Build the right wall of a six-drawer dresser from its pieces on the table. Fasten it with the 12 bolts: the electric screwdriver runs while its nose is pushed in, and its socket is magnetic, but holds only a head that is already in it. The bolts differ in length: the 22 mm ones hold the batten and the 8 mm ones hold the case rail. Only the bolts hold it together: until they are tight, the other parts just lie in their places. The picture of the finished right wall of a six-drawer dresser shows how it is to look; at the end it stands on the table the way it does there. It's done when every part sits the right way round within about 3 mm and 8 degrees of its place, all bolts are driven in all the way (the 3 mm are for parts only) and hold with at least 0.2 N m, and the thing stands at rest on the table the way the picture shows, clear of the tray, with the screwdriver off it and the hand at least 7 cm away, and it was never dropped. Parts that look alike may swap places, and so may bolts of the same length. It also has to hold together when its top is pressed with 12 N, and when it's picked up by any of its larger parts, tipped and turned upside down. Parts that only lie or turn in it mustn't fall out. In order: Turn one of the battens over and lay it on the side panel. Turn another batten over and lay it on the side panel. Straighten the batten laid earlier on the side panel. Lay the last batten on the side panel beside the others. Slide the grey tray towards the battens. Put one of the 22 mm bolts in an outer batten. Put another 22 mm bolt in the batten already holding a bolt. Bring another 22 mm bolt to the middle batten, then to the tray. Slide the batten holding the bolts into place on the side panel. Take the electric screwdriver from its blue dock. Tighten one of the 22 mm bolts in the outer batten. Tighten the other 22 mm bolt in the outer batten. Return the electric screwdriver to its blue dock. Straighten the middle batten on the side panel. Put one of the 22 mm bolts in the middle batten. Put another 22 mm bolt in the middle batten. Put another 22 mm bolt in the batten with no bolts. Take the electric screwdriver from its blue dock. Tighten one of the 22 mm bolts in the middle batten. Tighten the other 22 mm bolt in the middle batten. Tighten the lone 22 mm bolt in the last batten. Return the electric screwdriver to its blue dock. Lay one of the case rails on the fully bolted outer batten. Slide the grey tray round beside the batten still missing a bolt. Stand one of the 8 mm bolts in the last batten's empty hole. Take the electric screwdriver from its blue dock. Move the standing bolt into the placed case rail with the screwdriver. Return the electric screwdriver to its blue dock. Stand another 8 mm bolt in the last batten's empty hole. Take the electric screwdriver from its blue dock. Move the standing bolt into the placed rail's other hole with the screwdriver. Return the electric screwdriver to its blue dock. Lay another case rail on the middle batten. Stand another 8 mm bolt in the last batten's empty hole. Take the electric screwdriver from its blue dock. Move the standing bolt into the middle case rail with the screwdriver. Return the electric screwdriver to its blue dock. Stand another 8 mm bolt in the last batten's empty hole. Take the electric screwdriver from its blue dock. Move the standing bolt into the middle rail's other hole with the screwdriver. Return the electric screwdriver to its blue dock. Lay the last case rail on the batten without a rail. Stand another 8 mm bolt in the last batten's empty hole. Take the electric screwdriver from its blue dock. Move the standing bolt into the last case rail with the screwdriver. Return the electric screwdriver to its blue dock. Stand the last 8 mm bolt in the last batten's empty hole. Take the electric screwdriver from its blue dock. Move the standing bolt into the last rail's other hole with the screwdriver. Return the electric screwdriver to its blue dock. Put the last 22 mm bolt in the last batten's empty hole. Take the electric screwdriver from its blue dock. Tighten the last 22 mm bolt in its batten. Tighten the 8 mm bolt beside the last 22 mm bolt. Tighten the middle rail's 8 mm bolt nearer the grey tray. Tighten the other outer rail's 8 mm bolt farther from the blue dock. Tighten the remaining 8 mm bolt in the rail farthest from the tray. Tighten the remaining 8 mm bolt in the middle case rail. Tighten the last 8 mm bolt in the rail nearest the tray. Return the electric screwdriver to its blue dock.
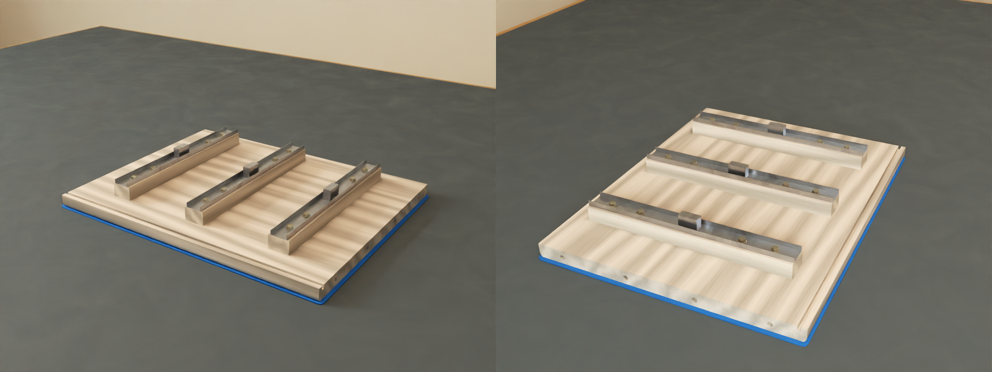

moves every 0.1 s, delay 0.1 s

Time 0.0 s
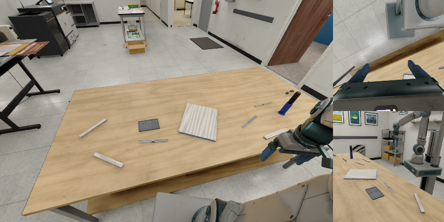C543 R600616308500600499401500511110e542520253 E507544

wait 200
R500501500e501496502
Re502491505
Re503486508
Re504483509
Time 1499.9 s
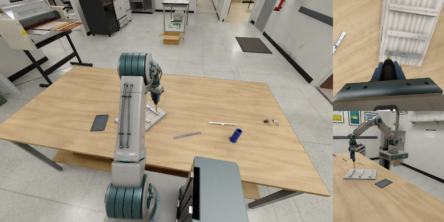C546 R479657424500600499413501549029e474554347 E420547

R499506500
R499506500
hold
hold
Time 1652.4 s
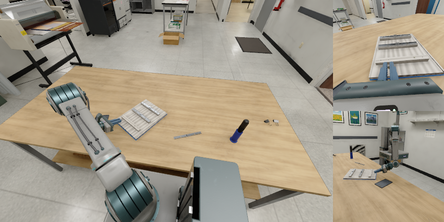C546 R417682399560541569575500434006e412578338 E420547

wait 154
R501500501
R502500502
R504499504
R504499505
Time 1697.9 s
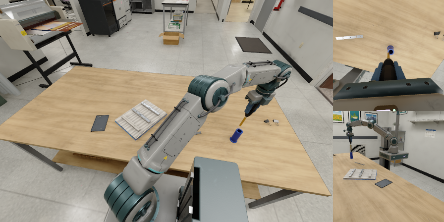C546 R603626371499600500597501525029e525558328 E420547

R450502511500491500500
R447505511500488500500
R446506510500487500500
R444507510500486500500
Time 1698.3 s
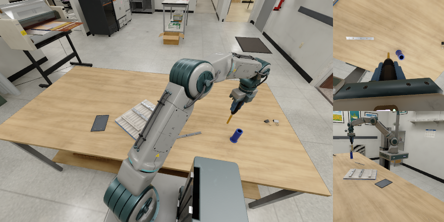C546 R586627374499600500593500536029e514549328 E420547

R444507510499485500500
R444506511499485501500e473482491
R445506512500485501500
R446506512500486500500
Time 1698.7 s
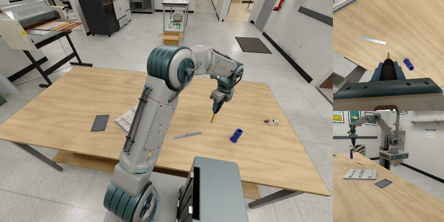C546 R561631379499600500583501556029e498539325 E420547

R445507512500486500500
R444507512500486500500
R444507513500485501500
R444506514500485501500
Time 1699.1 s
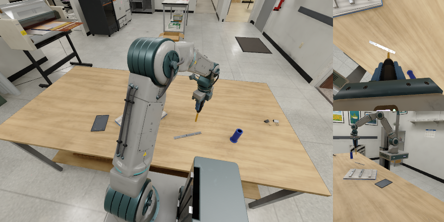C546 R538634384500600500570501572029e488535323 E420547

R445506515500486500500
R445505515500486500500e484496498
R445505514500486500500
R445506512500486501500
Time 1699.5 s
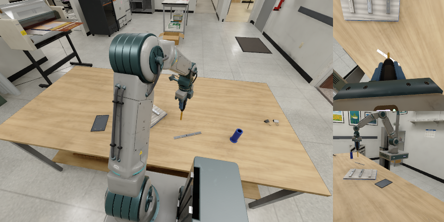C546 R516637390499600500554501584029e481533322 E420547

R444508511500486500500
R444508512500485500500
R444508513500485500500
R446507513500486501500
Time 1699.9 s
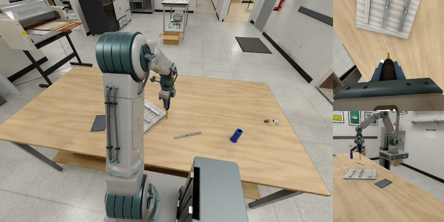C546 R493640394500600499535501594029e473534324 E420547

R446506512500486501500e486504506
R447506511500486500500
R446508511500486500500
R445509512500486500500
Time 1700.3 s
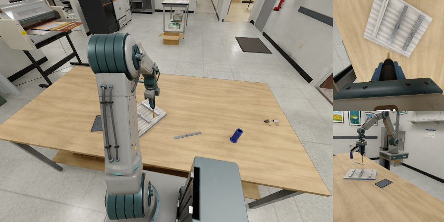C546 R472643399500600499516501599029e466536327 E420547

R445508513500485500500
R445507512500485500500
R445507512501486501500e483512513
R447507511501487501500
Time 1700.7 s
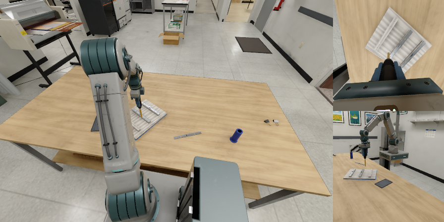C546 R452646404500600499498501600029e460539331 E420547

R452507511500487500500
R459509509500489500500
R469510507500492500500
R482509504
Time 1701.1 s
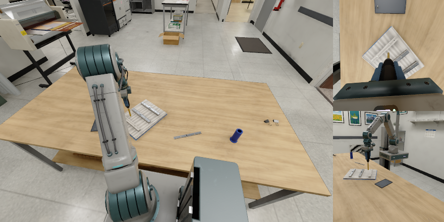C546 R431651408500600499479501598029e451546337 E420547

R491505502501498500500
hold
hold
hold
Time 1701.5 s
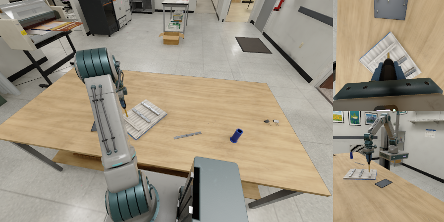C546 R427653409500600500476500597029e450548338 E420547

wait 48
R499501499
R497503499
R496504499
R496504499
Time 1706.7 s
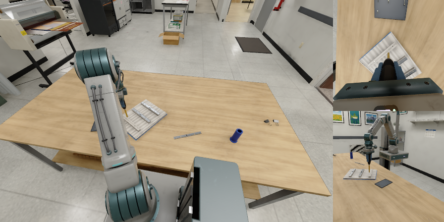C546 R426654409500600499476501597029e449548338 E420547

R497504499
R497504499
R497504499
R496504499
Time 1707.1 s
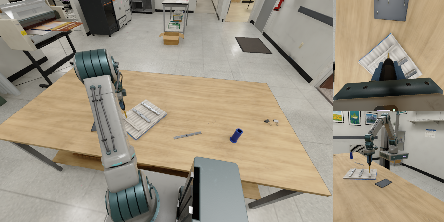C546 R425656409500600500476500597029e449549338 E420547

R497503499
hold
hold
hold
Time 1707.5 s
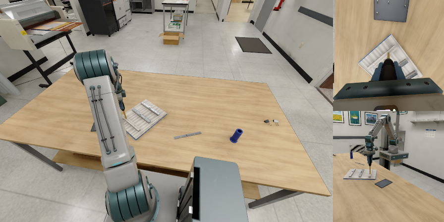C546 R424657408500600499476501597029e448549339 E420547

R500500500
hold
R500501500
hold
R500499500
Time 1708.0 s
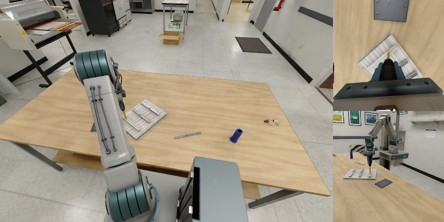C546 R424658408500600499476501597029e448550339 E420547

hold
hold
hold
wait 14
R500499500500494500500
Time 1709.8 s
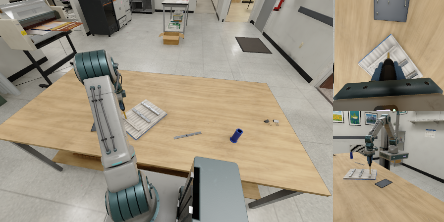C546 R424658408500600499476501597029e448550339 E420547

R500499500500487500500
R500500500500482500500
R501500499500482501500
R500500499500481500500
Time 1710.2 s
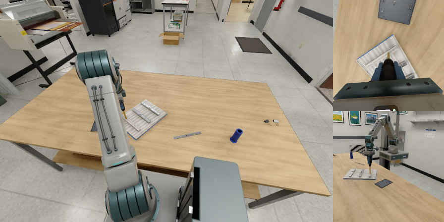C546 R424658408500600499459501591029e449550340 E420547

R499500500500481500500
R499500500500482500500
R501500499500482500500
R501500500500482501500
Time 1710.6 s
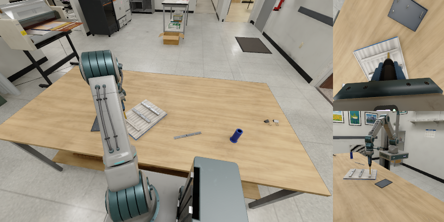C546 R424658408500600499437501578029e451550340 E420547

R500500501500481500500
R500500501500481500500
R501500499500482500500
R501500500501482500500
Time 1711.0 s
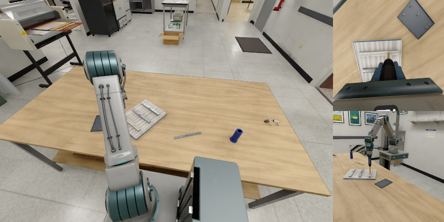C546 R424658409500600499419501558029e454550341 E420547

R500500500500482500500
R499500501500482500500
R500500500500482500500
R500499500500487500500
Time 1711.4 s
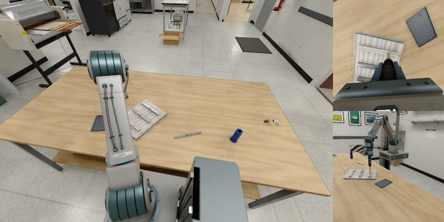C546 R424658409500600499408501539029e455551342 E420547

hold
hold
hold
hold
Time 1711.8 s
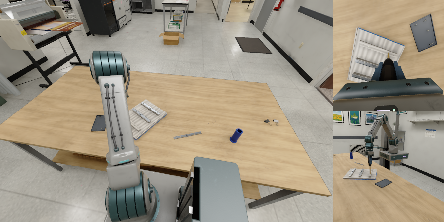C546 R424658409500600499404501528029e456551342 E420547

Re478498492
hold
hold
hold
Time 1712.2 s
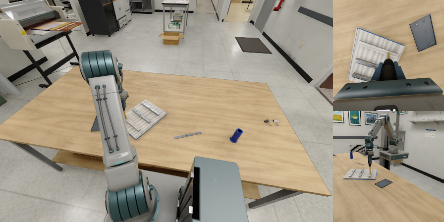C546 R424658409501600499404501528029e450550340 E420547

R501500500
hold
hold
hold
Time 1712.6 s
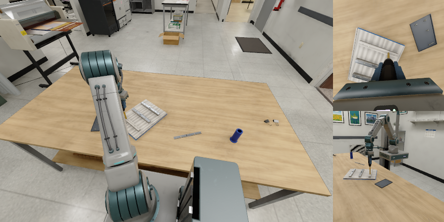C546 R424658409500600499404500528029e450550340 E420547

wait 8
R500499500
R500498500
R500496500
R500494500
R500492499
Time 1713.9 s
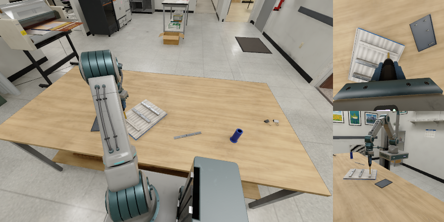C546 R424657409500600499404500528029e450550340 E420547

R500490499
R501488502
R502488505
R506490513
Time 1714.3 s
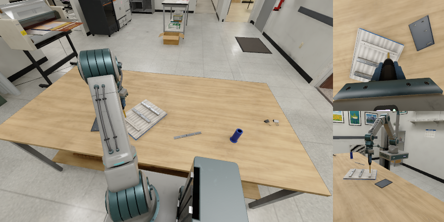C546 R424653409500600499404500528029e451549339 E420547

R509492521
R514495529
R516497534
R517499536
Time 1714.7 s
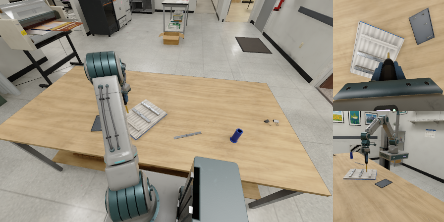C546 R429651420500600498404501528029e453554344 E420547

R515500536
R513501531
R510503523
R506504513
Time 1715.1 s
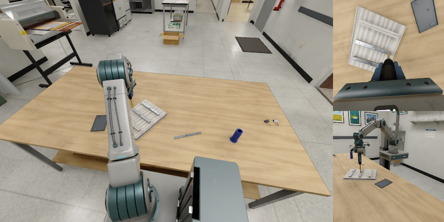C546 R434651432500600498404500528029e454562351 E420547

R503504506
hold
hold
hold
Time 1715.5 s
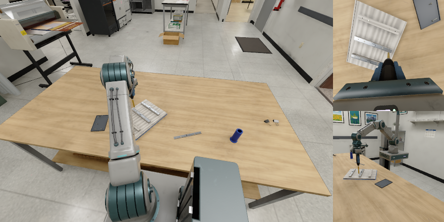C546 R435653434500600499404500528029e455565353 E420547

hold
hold
hold
hold
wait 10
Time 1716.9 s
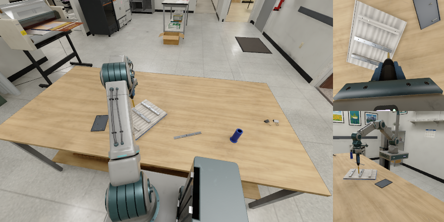C546 R435653434500600499404500528029e455565353 E420547

hold
hold
hold
hold
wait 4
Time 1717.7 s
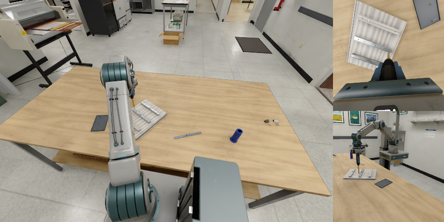C546 R435653434500600499404500528029e455565353 E420547

hold
hold
hold
hold
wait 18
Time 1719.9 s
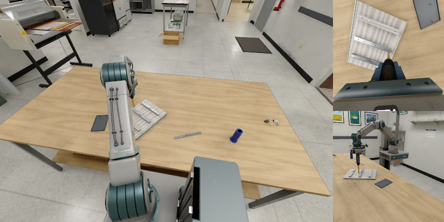C546 R435653434500600499404500528029e455565353 E420547

hold
hold
hold
hold
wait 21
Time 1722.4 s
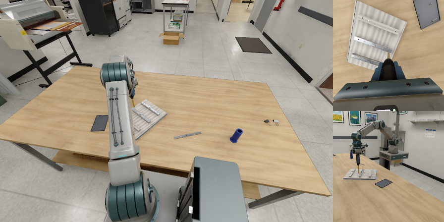C546 R435653434500600499404500528029e455565353 E420547

hold
hold
hold
hold
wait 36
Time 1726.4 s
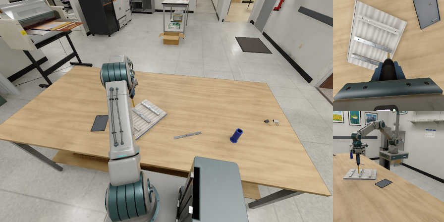C546 R435653434500600499404500528029e455565353 E420547

hold
hold
hold
hold
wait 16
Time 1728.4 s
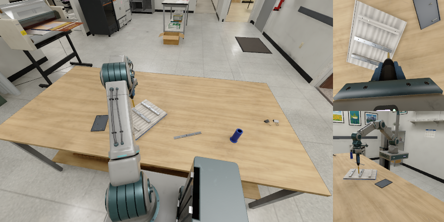C546 R435653434500600499404500528029e455565353 E420547

hold
hold
hold
hold
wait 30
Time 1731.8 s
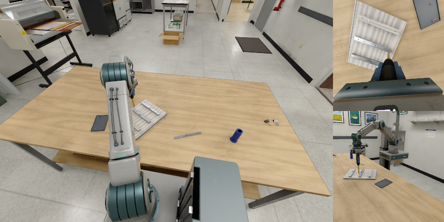C546 R435653434500600499404500528029e455565353 E420547

hold
hold
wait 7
R500500499
R500501498
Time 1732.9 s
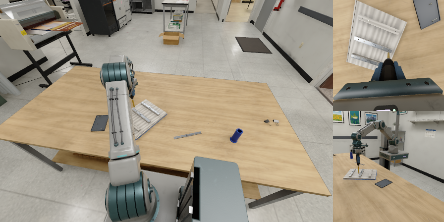C546 R435653434500600499404500528029e455565353 E420547

R499501497
R499502496
R499502495
R499503495
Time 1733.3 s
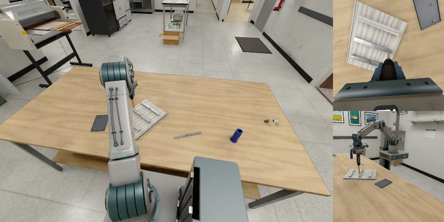C546 R435654433500600499404500528029e455565353 E420547

R499502496
R499502497
hold
R500500500
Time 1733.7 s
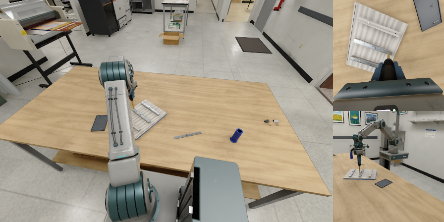C546 R434655432500600499404500528029e454564352 E420547

R500501500
hold
R500501499
R500501500
